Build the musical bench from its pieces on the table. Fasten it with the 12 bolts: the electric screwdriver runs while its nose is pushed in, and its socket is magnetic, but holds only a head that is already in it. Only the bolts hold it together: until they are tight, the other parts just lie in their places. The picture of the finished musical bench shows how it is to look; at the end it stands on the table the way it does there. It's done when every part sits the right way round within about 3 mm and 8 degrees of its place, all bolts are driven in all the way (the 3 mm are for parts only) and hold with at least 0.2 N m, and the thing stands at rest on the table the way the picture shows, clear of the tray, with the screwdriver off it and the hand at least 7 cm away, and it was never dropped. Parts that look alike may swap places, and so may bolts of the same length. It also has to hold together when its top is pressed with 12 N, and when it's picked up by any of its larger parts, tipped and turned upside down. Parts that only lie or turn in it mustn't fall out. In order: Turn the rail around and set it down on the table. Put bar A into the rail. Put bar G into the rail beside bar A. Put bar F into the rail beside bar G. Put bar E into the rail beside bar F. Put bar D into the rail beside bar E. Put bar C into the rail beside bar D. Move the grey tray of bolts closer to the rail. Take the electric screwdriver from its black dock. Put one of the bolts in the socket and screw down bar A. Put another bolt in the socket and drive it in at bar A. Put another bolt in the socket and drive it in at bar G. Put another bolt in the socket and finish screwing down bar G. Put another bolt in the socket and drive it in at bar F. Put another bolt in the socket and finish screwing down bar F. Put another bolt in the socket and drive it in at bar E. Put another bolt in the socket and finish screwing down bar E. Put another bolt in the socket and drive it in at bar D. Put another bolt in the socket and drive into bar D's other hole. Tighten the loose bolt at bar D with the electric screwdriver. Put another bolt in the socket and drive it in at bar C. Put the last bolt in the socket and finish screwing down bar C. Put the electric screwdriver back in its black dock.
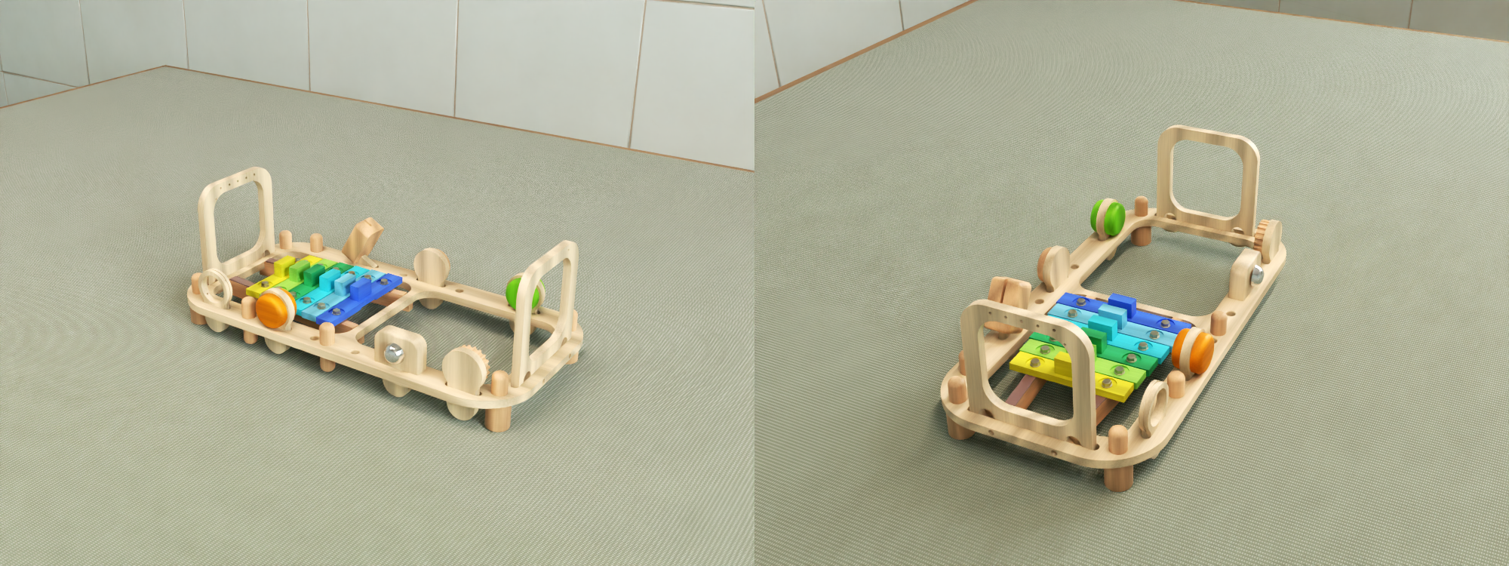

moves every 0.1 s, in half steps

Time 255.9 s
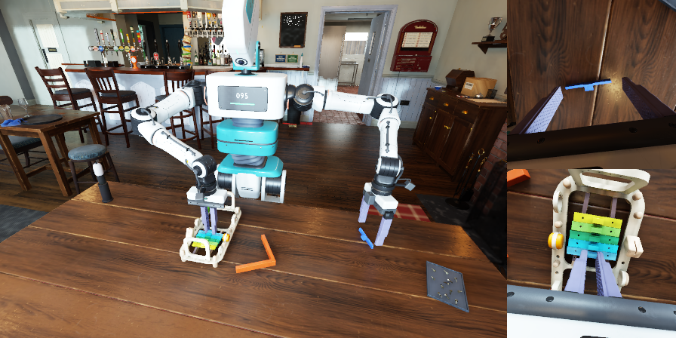C526 R465647427501600499402501519017e404556466 L609649430497600503507503400114e629546492

hold
hold
hold
hold
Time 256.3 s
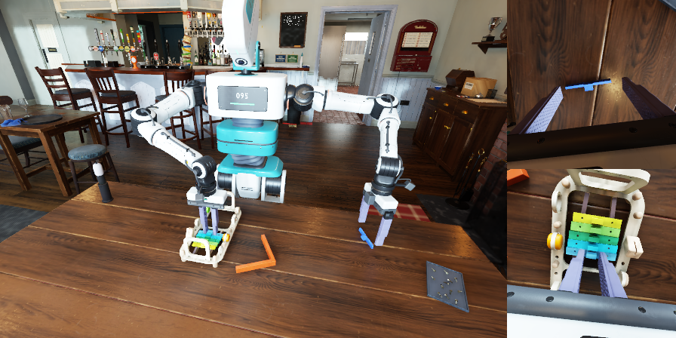C526 R464648427501600499402501519027e404556466 L609649430497600503507503400114e629546492

hold
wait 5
R500492500
R500482500
R500474498e499480496
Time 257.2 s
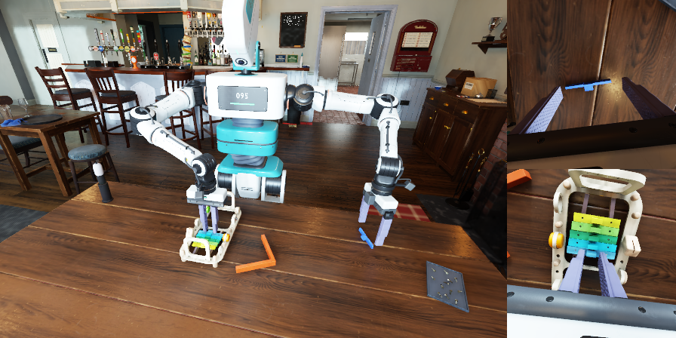C526 R464645427501600499402501519027e404555466 L609649430497600503507503400114e629546492

R500472500
R502480500
R500492500
hold
hold
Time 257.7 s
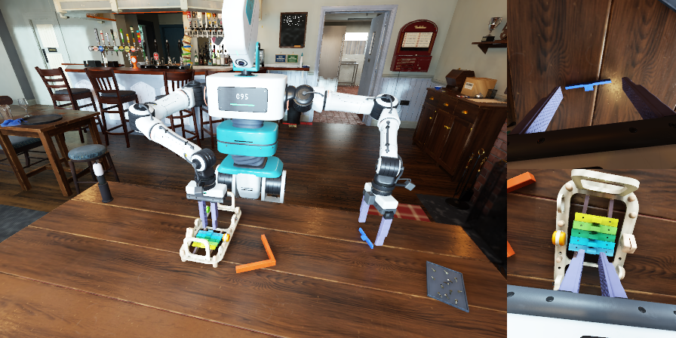C526 R464642427501600499402501519027e403552465 L609649430497600503507503400114e629547492

hold
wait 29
L497506504
L494520509
L494530511500498500500
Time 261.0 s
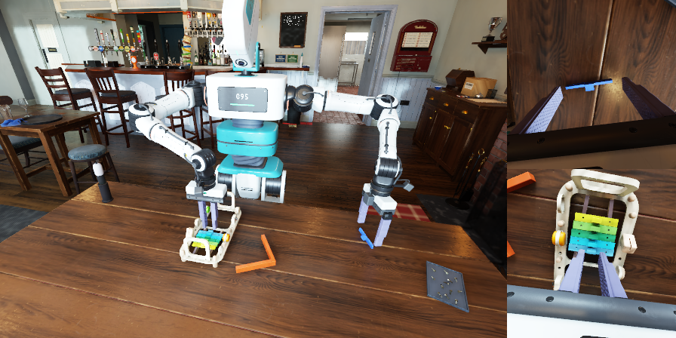C526 R464642427501600499402501519027e403552465 L608651431497600503507503400114e629547492

L497532508
L500528502
L500520500
L500512500
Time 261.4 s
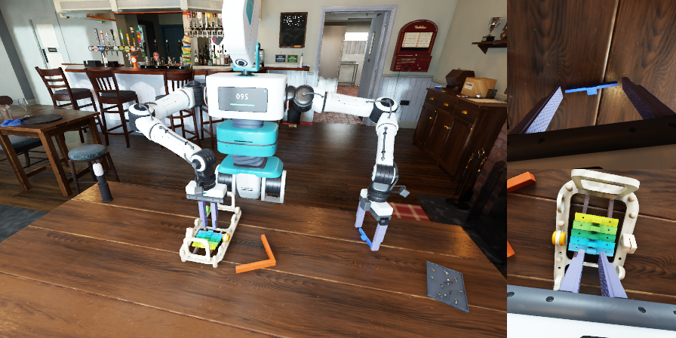C526 R464642427501600499402501519027e403552465 L608657432497600503508503400114e629550491

L500506500
hold
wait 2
L500500500500500500460
L500500500500500500460
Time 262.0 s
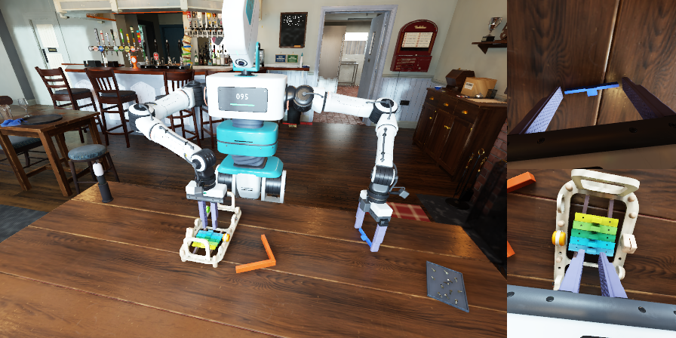C526 R464642427501600499402501519027e403552465 L608658432497600503508503400114e629550491

L500500500500500500460
hold
L500500500500500500460
L500500500500500500490
L500500500500500500490
L500500500500500500490
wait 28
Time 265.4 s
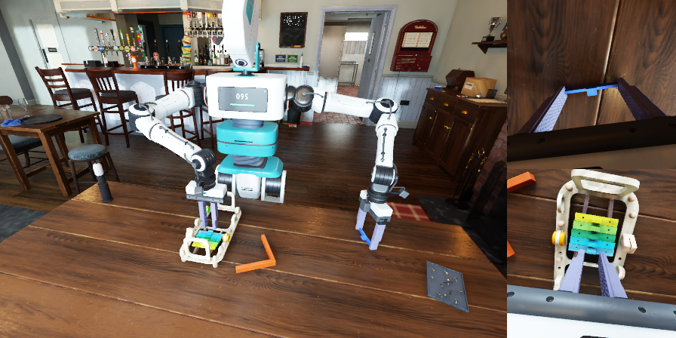C526 R464642427501600499402501519027e403552465 L608658432497600503508503400097e629550491

L500492500
L500478500
L498462500
L492446499500500502500
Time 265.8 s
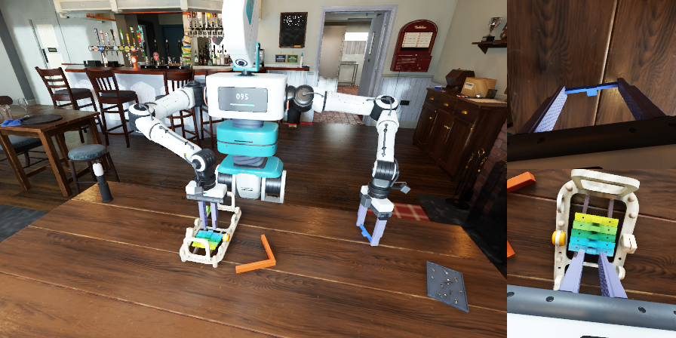C526 R464642427501600499402501519027e403552465 L607652432497600503508503400097e629548492

L484430499501500508500
L475416502505500519500
L461410501507500530500
L441416500508502538500
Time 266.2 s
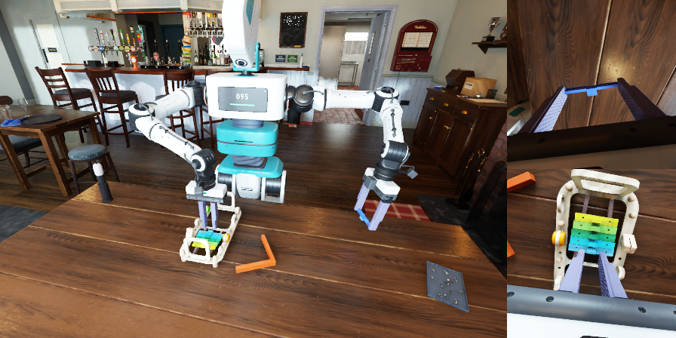C526 R464642427501600499402501519027e403552465 L600633432481598506507507401097e630540496

L421432496507502542500
L401456495509500544500
R500492500 L387478497509500544500
R500472498 L385490496509500542500
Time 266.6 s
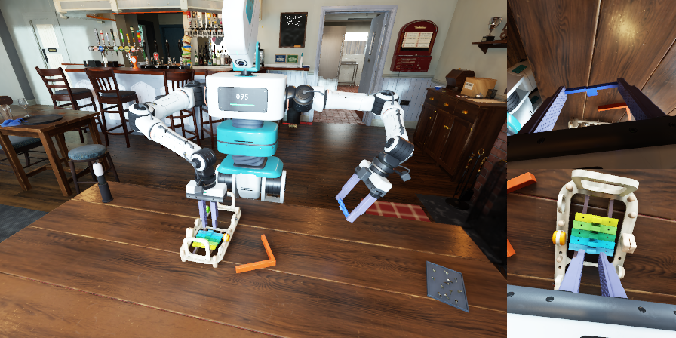C526 R464640427501600499402501519027e403552465 L577623432450586512503515401097e630543494

R502452498499500492504 L387494495507500542500
R510444500495500469500 L388496493506500538500e487534469
R518444499490502443500 L390498493503502529500
R522450500485500422500 L393498496499504518500
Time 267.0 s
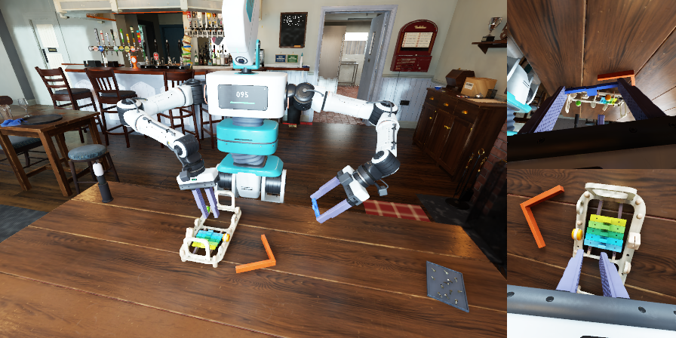C526 R467628426531595493407532518031e391549473 L552622430431570516497519402097e627552487

R523452498490508417500 L399498499494506509500
R517450495504528428500 L401494497491508505500e483528469
R511456496523544447500 L401496495491508503500
R504468499544558469500e479502525 L402498493491508503500
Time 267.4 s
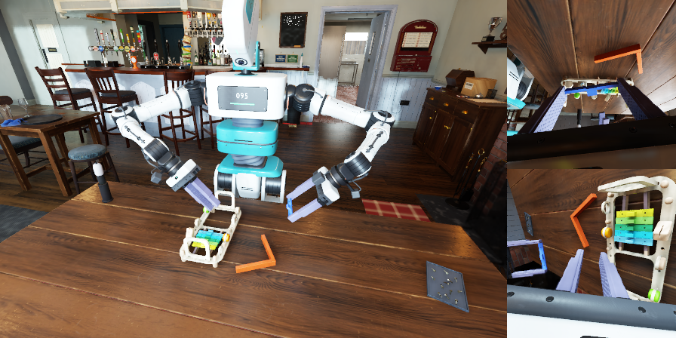C526 R469617425568572485439567543031e375560490 L529621430429569517490514401097e622559479

R500478500558564482500 L399498495489510502500
R500482500563566487500 L399496495489510502500e458532450
R500482500565566487500 L397496494489508502500
R502480500565566487500 L397500494491508503500
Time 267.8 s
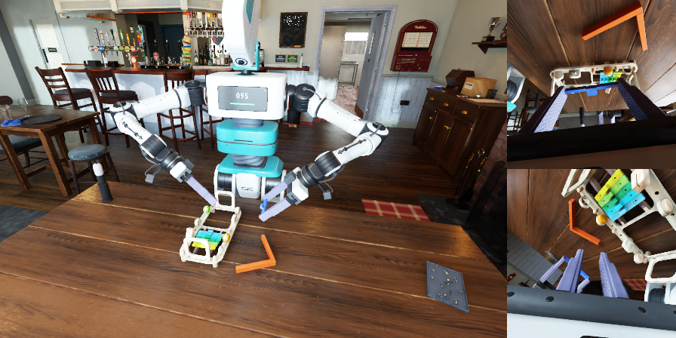C526 R469613425568571485481537591031e374555491 L507621429429569517482506402097e613568468

R502476502563562489504 L400502493494506501500
R504466503554554491500e497466495 L402502493494504501500
R512470502540542493500 L410502494e440518457
R524494500521522496500 L428500496498500502500
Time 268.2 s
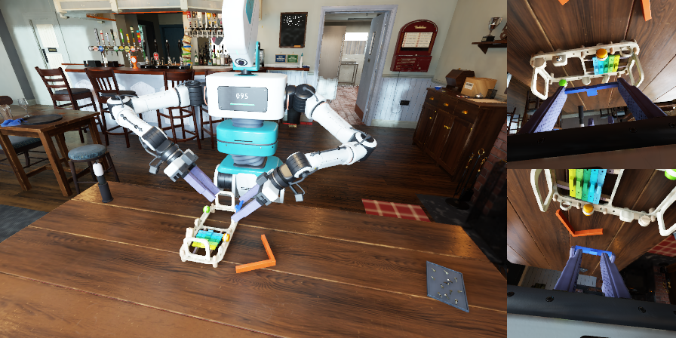C526 R471608426568572486518502598035e373549490 L486621428429569517479503402097e599574457

R533520496 L452498496
R536534492 L480500497
R529530495 L496500499
R515516496498500500503
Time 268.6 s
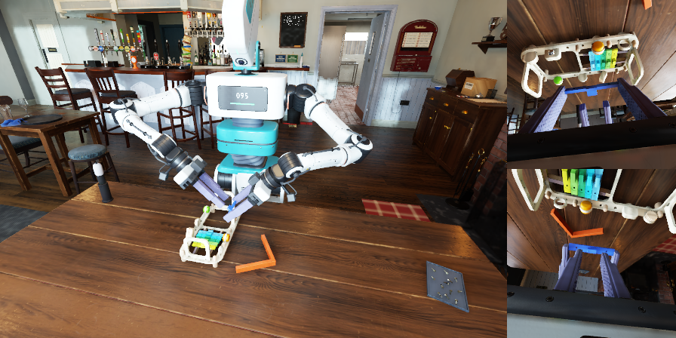C526 R478614424568572486519501598035e378551485 L481622427429568516479502402097e594575455

hold
hold
hold
R500500500500500500496
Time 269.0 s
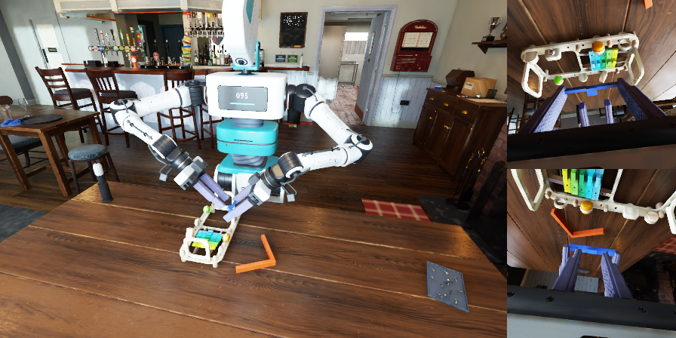C526 R478614424568572486519501598038e378552485 L481622428429568516479502402097e594575455

hold
hold
hold
hold
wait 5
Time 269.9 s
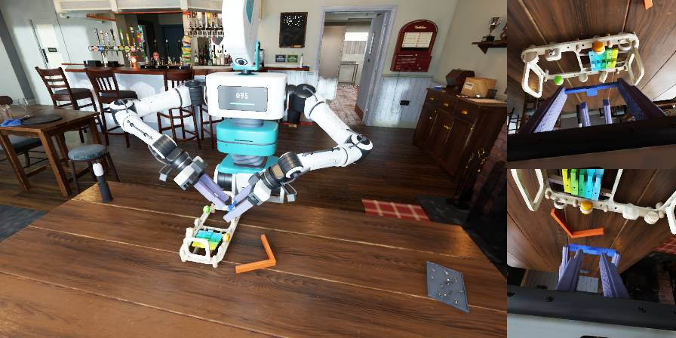C526 R478614424568572486519501598032e378552485 L481622428429568516479502402097e594575455

R508506499
R515514496500498502500
R517516497
R514512498
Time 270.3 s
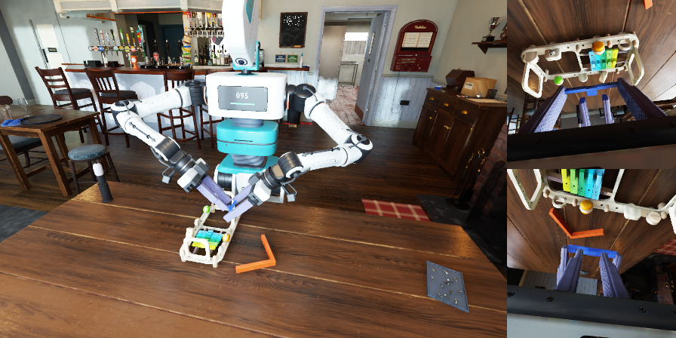C526 R480616424568572487518502598032e380553483 L481622428429569516479502402097e594575455

R513510498
R511510498
R506508499
hold
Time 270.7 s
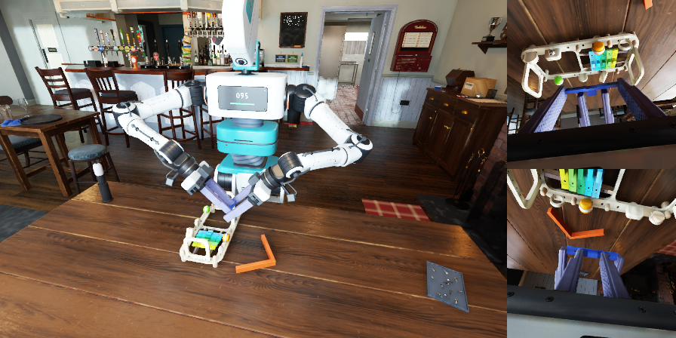C526 R483618423568572487518502598032e382554481 L481622428429568516479502402097e594575455

hold
R500500500
hold
R500500500500500500468
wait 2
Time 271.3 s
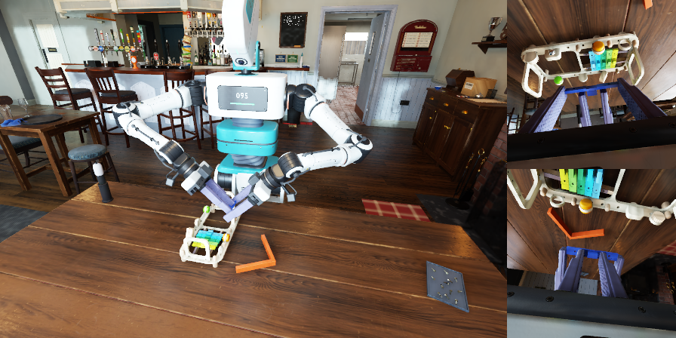C526 R483618424568572487518502598018e382554481 L481622427429568516479502402097e594575455

hold
hold
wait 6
L500500500500502500519
hold
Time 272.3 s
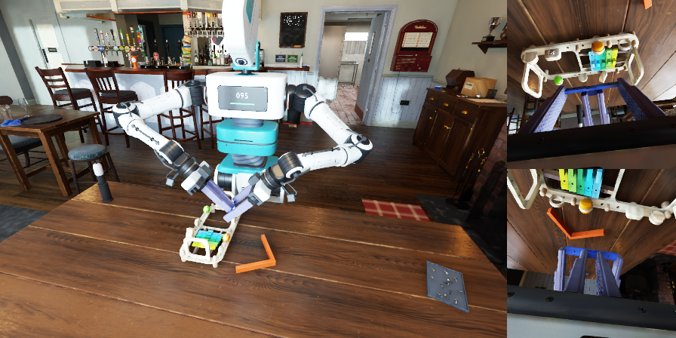C526 R483618424568572486518502598017e382554481 L481622427429569517479502402097e594575455

hold
hold
hold
hold
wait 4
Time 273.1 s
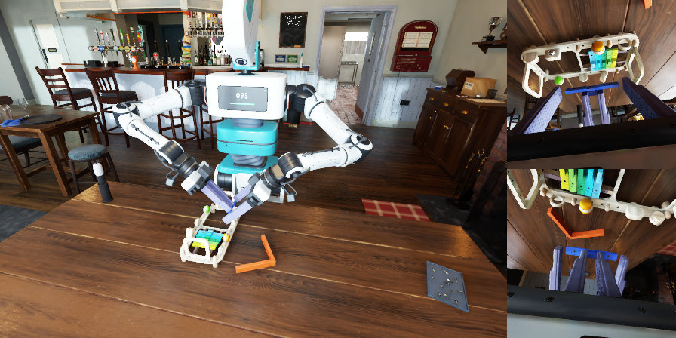C526 R482618423568572486518502598017e382554481 L481622427429569517479502402116e594575454

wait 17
R498498500 L504494499
R489494502 L517480497
R483496505498498502500 L529468495
R476516512493492503500 L539466495
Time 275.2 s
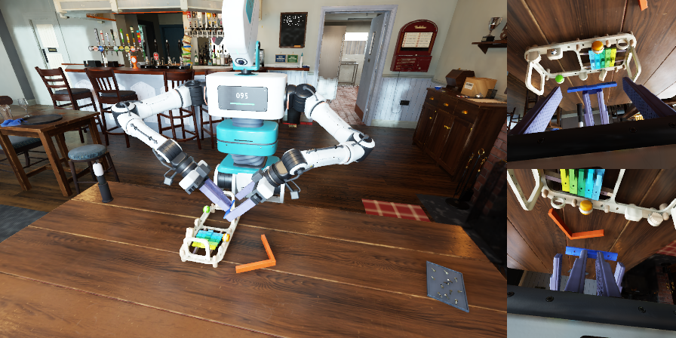C526 R480618424567573486517503598017e380553483 L485618427429569517479502402116e597573455

R471532513481480503500 L546470494503498496500
R480528511461458505500 L558486492508490491500
R487518506443442510500 L567500489517478483500
R493514505439436514500 L566506491528460468500
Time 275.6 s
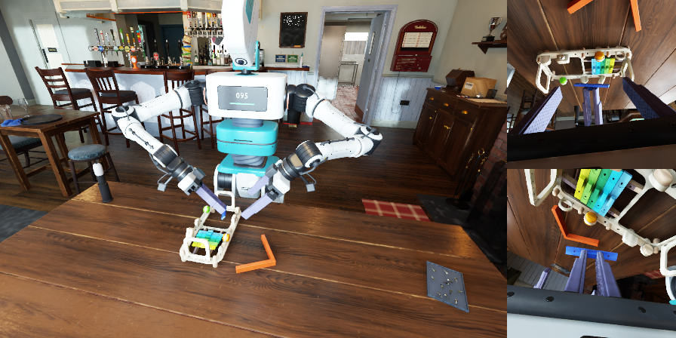C526 R476623426568572486487530594017e378559487 L497614425433572515488510401116e603568458

R493512503437434511500e497512508 L561508490536444458500
R491512503437434511500 L556508492534436455500
R489514502439434514500 L554506493530434455500e491466480
R489516504443434523500 L552506495526432456500
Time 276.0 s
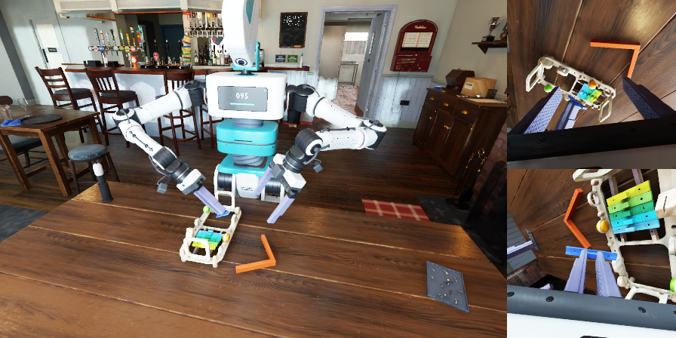C526 R475626427568572486443564552017e377562489 L509615422454588509540529413116e604561455

R487522506455440535500 L552506495519428459500
R478530510483458560500 L554506495515426460500
R467534513504480580500 L558502492511426461500
R462534510513494588500e607436401 L560504492505430462500
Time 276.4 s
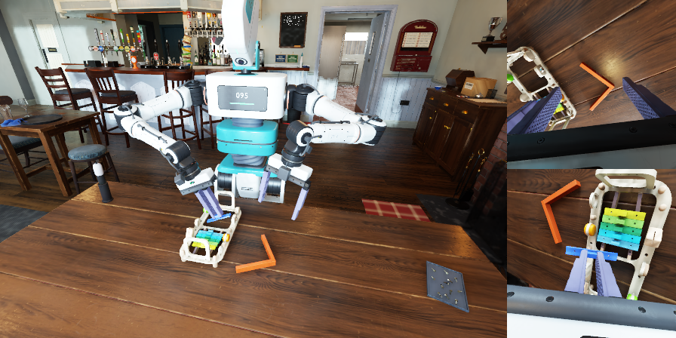C526 R471632430537593493409538518017e386554477 L521617419481598501587517454116e600557452

R464534508515500578500 L558502494501442470500e493486491
R475534506508502546500 L550500494499466482500
R489532504 L538498494499488494500
R495520505500500502500 L516500501
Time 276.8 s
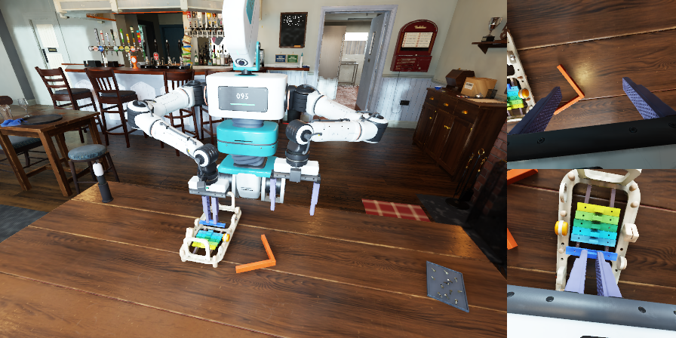C526 R465640431501600500402501519017e402550466 L532618417496600498598503481116e601555452

L502500500500500500500
hold
hold
R500500500
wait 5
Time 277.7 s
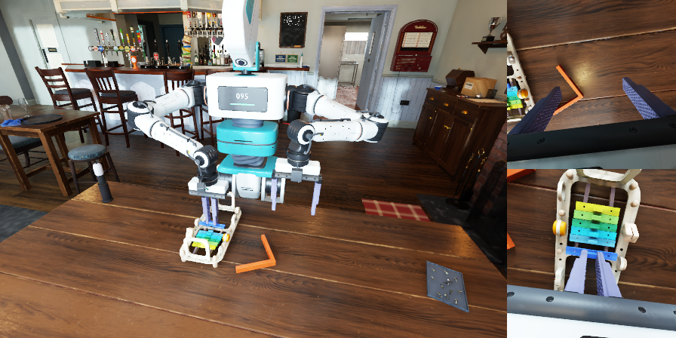C526 R465641431501600500402501519017e402550466 L533618417496600498598503481116e602555452

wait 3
R500504500
R500512498
R501522496
R500524498
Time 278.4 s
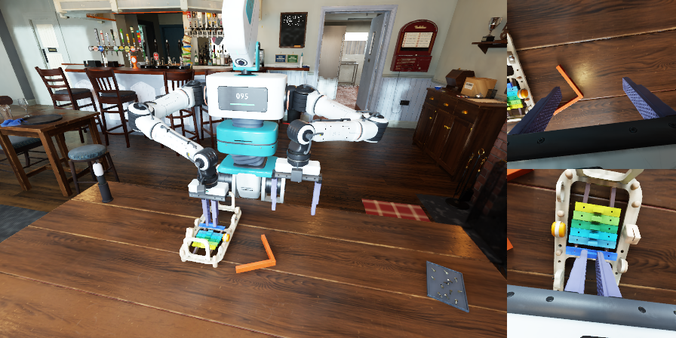C526 R465643431501600500402501519017e403552466 L533618417496600498598503481116e602555452

R500522498
R500514498
R500508498
R498506498
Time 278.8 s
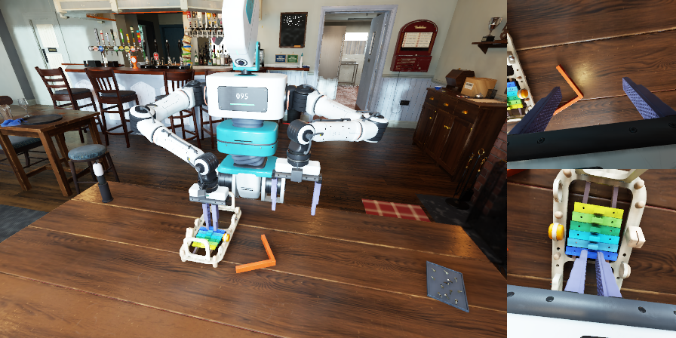C526 R465647431501600500402501519017e404554466 L533618417496600498598503481116e602555452

R498506498
hold
R500504500
hold
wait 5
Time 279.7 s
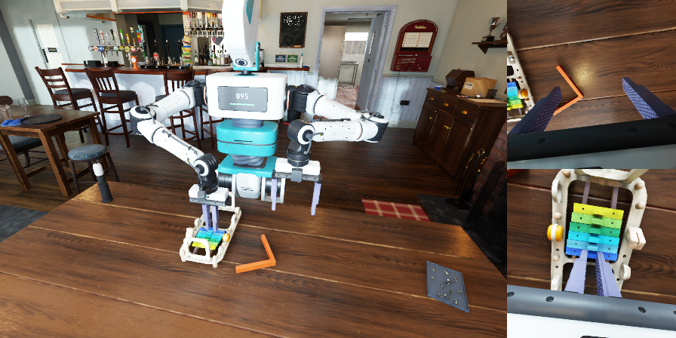C526 R465647430500600499402501519017e404554466 L533618417496600498598503481116e602555452

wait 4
R500504500500500500514
R500504500500500500510
hold
hold
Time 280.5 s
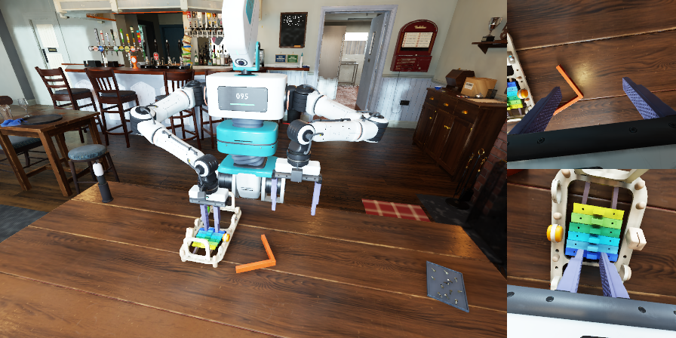C526 R465648430500600499402501519031e404554466 L533618417496600498598503481116e602555452

hold
hold
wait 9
R500496500
R500486500
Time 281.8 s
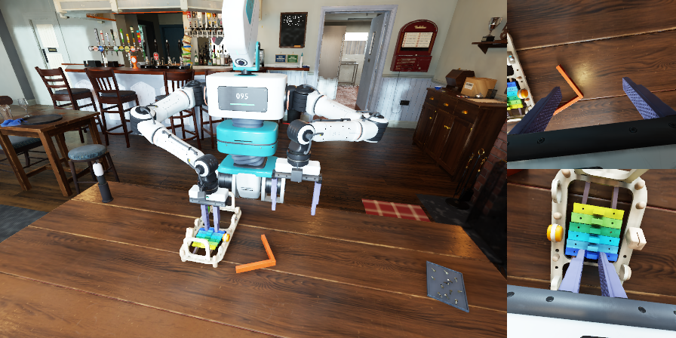C526 R465648430500600499402501519027e404554466 L533618417496600498598503481116e602555452

R500476498
R500472498
R500474502
R500486502
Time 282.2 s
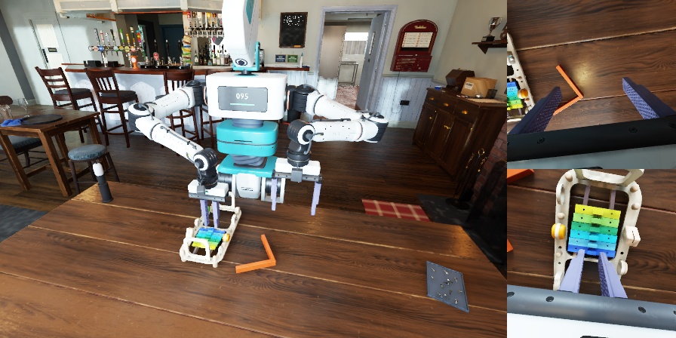C526 R465642430500600499402501519027e403551466 L533618417496600498598503481116e602555452

R500496500
hold
hold
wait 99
R496490501 L500488500
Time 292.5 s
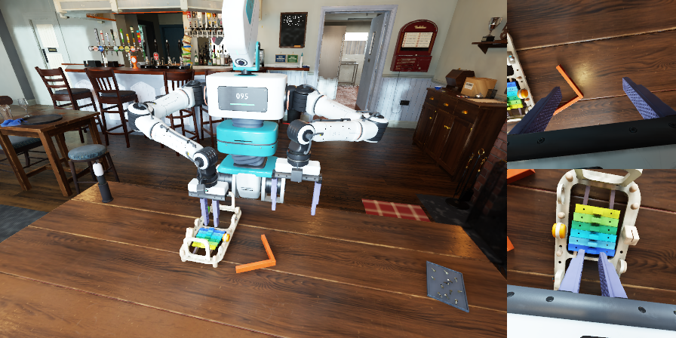C526 R465641430500600499402501519027e403551466 L533618417496600498598503481116e602555452

R489474502 L500470500
R469460505e469470513 L500450500
R441452510 L500434500
R427446514 L500436500
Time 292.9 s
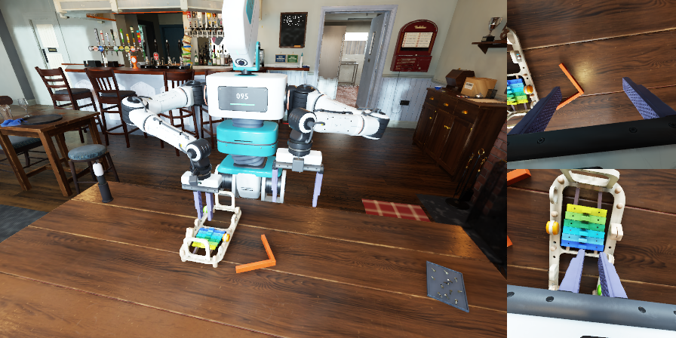C526 R458633432500600499402501519027e395546469 L533607417496600497598503481116e601551451

R427446514 L500450502
R425446513 L500470502
R422444517500498500500e442466551 L500490500
R420444516
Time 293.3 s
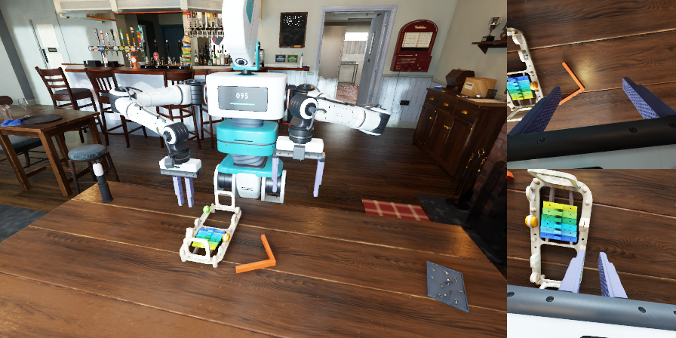C526 R441621435501600499402501519027e381539480 L533600417496600498598503481116e601548450

R418446518 L500502500
R420448518
R421444513
R421444513500498502500
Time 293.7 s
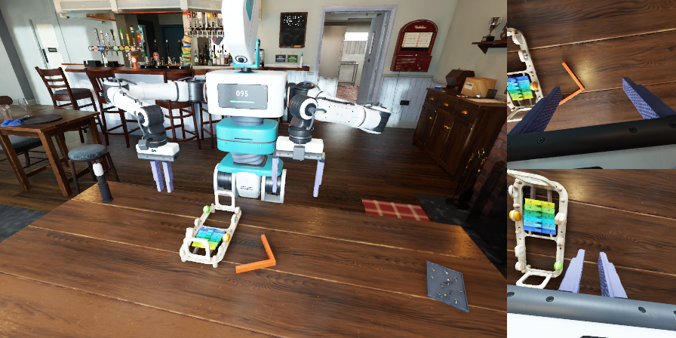C526 R422608439501600498402502518027e370534494 L533600417496600498598503481116e601547451

R421446511
R435456511
R452468506
R473482503
